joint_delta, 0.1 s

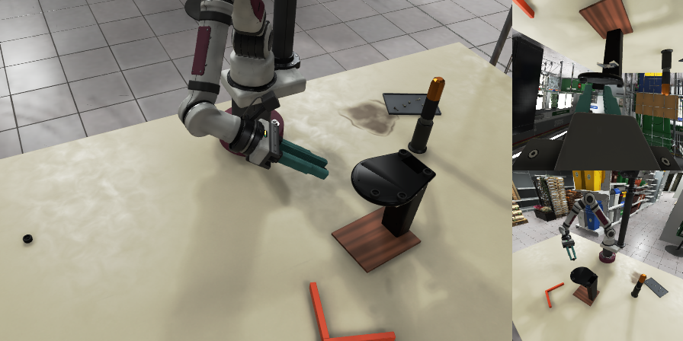R joints 39 28 113 36 92 12, 380 -39 230, 39 80 -46, -90 44 0, 18. Camera 937 -445 871, -65 32 -69, 42 91 2

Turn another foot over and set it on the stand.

R498506503509520480496
